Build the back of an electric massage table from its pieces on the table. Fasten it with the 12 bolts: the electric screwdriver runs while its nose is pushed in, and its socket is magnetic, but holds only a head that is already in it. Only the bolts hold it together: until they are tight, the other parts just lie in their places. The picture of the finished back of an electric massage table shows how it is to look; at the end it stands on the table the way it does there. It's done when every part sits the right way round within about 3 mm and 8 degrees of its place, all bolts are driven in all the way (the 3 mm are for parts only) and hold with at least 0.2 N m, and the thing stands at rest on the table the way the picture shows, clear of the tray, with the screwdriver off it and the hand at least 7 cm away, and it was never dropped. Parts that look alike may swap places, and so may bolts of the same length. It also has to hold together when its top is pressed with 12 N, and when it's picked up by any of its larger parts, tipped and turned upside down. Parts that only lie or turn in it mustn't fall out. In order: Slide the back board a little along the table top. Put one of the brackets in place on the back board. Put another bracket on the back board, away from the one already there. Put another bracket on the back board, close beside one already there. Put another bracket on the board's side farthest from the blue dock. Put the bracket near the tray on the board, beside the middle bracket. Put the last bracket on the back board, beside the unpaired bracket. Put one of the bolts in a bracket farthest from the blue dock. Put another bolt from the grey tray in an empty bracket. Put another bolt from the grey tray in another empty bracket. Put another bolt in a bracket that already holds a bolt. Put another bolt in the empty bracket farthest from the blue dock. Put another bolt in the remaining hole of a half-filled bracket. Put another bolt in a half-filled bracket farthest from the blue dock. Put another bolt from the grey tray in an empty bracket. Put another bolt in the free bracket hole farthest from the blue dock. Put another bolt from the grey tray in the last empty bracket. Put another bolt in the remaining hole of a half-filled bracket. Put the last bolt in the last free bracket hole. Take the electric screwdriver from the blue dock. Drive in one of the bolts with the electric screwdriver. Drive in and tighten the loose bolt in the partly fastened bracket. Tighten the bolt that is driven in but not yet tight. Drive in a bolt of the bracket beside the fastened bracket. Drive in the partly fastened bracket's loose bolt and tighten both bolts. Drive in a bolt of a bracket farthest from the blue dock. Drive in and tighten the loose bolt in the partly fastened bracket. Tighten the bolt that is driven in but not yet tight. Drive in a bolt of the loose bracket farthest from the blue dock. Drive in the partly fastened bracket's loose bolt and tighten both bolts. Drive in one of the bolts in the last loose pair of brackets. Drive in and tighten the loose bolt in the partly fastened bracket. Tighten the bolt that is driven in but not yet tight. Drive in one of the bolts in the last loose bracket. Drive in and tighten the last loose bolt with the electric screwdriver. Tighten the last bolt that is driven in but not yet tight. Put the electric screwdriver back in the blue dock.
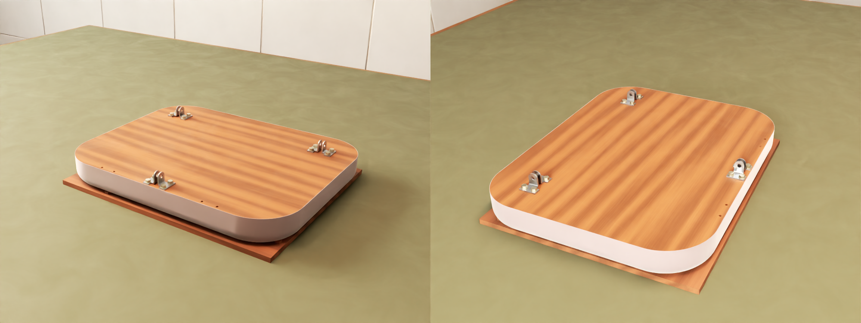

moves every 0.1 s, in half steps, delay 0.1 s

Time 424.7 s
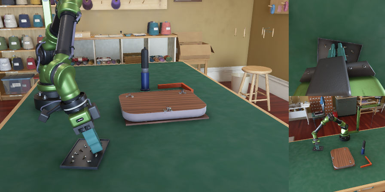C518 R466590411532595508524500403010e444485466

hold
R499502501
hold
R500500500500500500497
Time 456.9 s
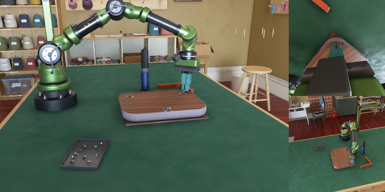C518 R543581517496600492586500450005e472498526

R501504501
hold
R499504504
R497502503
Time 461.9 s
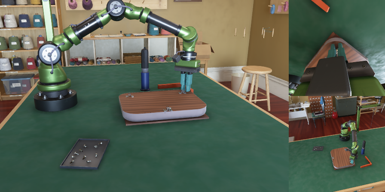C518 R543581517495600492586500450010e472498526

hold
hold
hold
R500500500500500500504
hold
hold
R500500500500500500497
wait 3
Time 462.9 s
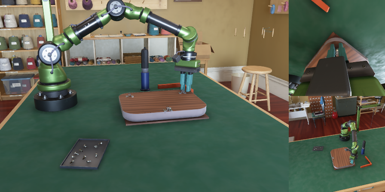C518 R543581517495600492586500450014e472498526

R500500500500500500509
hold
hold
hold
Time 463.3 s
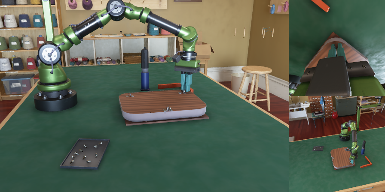C518 R543581517495600492586500450012e472498526

hold
hold
hold
hold
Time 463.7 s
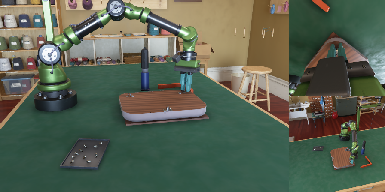C518 R543581517495600492586500450013e472498526

R500500500500500500503
hold
hold
hold
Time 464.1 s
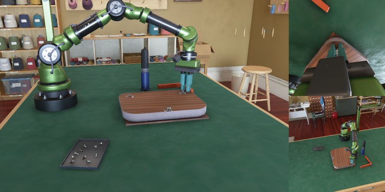C518 R543581517495600492586500450014e472498526

R500500500500500500497
hold
hold
hold
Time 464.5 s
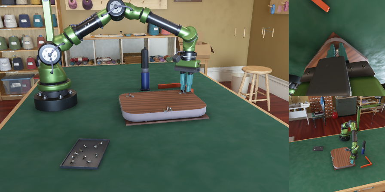C518 R543581517495600492586500450013e472498526

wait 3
R500500500500500500503
hold
hold
R500500500500500500497
hold
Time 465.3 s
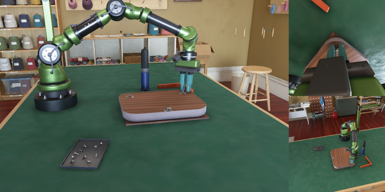C518 R543581517495600492586500450016e472498526

hold
R500500500500500500509
hold
hold
R500498500500500500497
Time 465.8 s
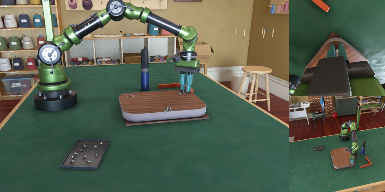C518 R543581517495600492586500450015e472498526

R500492500
R499482499
R498470493501500499496
R499460483501500499509
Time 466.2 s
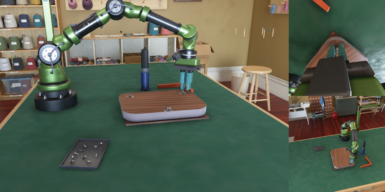C518 R543578517496600493586500450011e471497525

R491458459504500498497
R481460434506500497500
R470468417507500495500
R462476414507502495503
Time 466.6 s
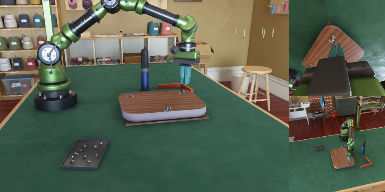C518 R539569504498600497586500450005e467489518

R456482414506508497500
R455486416506516497500
R452490416506524497500e473472473
R446492416506530497500
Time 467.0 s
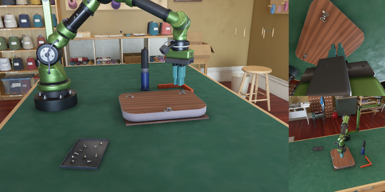C518 R529566486501600501580500441009e460481511

R443494417506536497500
R442496415504540496500
R443500417504544496500
R446504416504546496500
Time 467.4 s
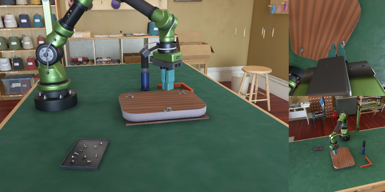C518 R517565468506600504560500420009e454476505

R446508419504546496500
R445510424503546494500
R442508424502548491500
R439504424502550491500
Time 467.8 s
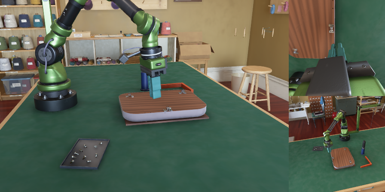C518 R505567451512599504529500404009e450474499

R435506425501552493500
R435512428500552492500
R433514431500550492500e489496485
R424514435500550492500
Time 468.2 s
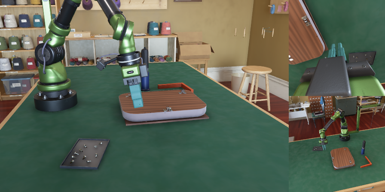C518 R491569436519598498491500400009e447473495

R422518435498550490500
R423524436495550490500
R426528444497546492500
R433528455497540492500
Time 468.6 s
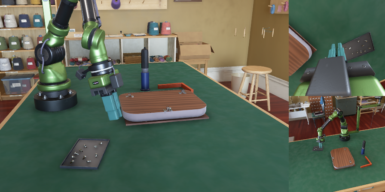C518 R474574423523597489456500410009e444473489

R441530463495528493500
R449534470494516495500
R458534478496506496500
R468528487497502497500
